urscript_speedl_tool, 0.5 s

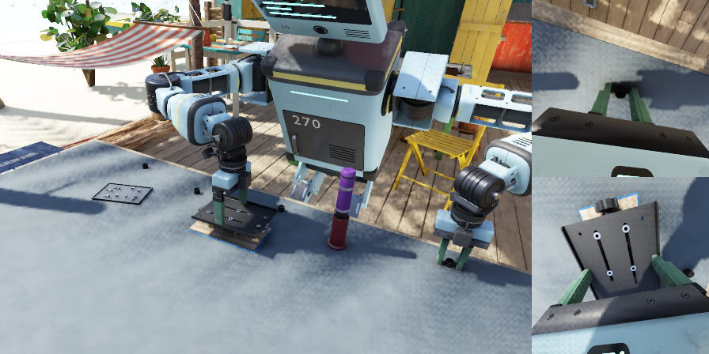R -68 499 753, -1 100 1, 42 0 91, 106. L 460 554 641, 0 100 0, 90 1 -43, 32. Base. Camera 566, 2 47 88, 100 -4 0

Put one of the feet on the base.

speedl(in_tool([0.000, 0.000, 0.000, 0.00, 0.00, 0.00]), a=5) # right
rq_move(1) # right
speedl(in_tool([0.000, 0.000, -0.004, 0.00, 0.00, 0.00]), a=5) # left
rq_move(194) # left
set_base([0.000, 0.000, 0.000])
